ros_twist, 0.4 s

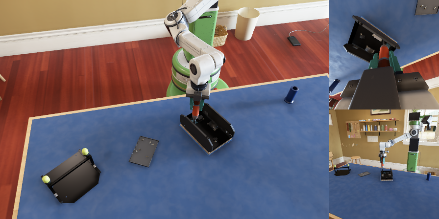R 804 -300 947, 2 0 -100, -36 -93 -1, 30. Base. Camera 1539 -594 1819, -64 13 -75, 20 98 0

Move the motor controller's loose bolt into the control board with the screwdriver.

twist: {linear: {x: 0.011, y: 0.004, z: -0.031}, angular: {x: -0.02, y: 0.04, z: 0.00}}
gripper: {position: 0.000}
cmd_vel: {linear: {x: 0.000, y: 0.000}, angular: {z: 0.002}}
